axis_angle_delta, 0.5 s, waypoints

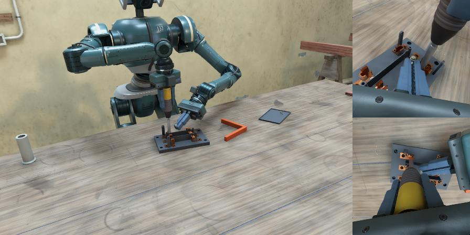R 442 -63 162, 0 0 -100, -18 98 0, 35. L 456 -28 62, 32 -83 -46, -93 -36 0, 3. Base. Camera 1364 -434 529, -84 37 -40, 43 90 -6

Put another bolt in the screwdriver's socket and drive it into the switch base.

right position: 0.0 0.0 -0.3; rotation: 0.69 0.73 -0.05 0.4; gripper: 2.0
left position: 0.4 -0.2 -0.8; rotation: 0.34 0.72 0.60 0.2; gripper: 0.0
base: 0.0 0.0 0.0
